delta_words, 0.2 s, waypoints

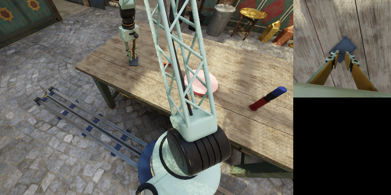R -123 621 840, 0 100 -1, -79 -1 -62, 28. Base. Camera 663, 0 83 56, 100 0 0

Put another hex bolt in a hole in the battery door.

R right 2 down 2 away 3 cw 6 B500500500
